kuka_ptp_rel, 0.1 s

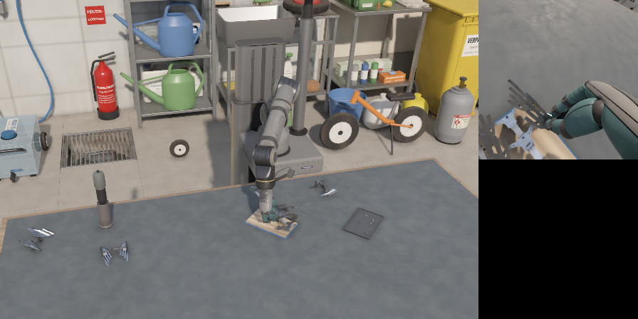R joints 4 38 -26 81 28 49 1, 547 -163 823, -20 35 -92, 76 -54 -37, 0, tips 14 33 104, 18 44 106, 4 45 105. Torso joints 430. Base. Camera 1788 -625 1843, -82 23 -52, 26 97 1

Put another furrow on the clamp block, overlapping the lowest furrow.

PTP_REL {A1 0.16, A2 -0.12, A3 0.15, A4 0.19, A5 0.25, A6 -0.16, A7 -0.10}
